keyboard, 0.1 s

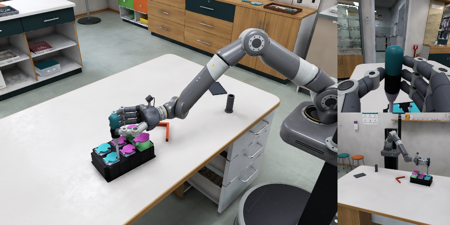R -191 673 868, -87 0 -50, -50 0 87, 29, tips 0 -28 175, 30 25 178, 0 24 178, -30 24 178. Base. Camera 915, 1 57 82, 100 -1 0

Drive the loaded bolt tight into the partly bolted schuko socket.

> a1 w1 x14
